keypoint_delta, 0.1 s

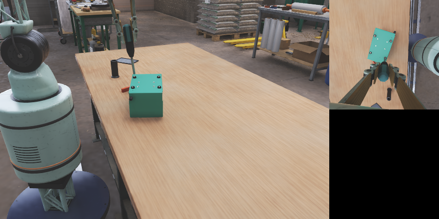R -151 227 1095, 10 98 15, -97 13 -21, 33. Base. Camera 538, 0 46 89, 100 0 0

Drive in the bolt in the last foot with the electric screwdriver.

R487504481497498505523498511 B500500500
